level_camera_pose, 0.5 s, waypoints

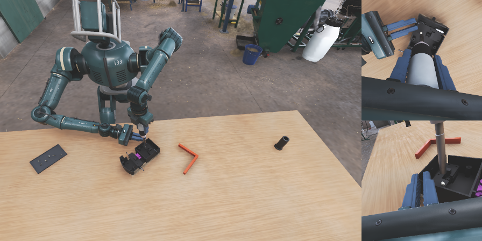R -157 796 548, 98 20 -9, -9 0 -100, 7. L -142 660 511, -1 100 0, 83 1 -56, 37. Base. Camera 863, 5 75 65, 100 -6 0
R461699387598520491491500400007 L464665378499600500583501444037 B500500500

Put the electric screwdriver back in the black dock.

R460700387597521491491500400009 L464665378499600500583501444001
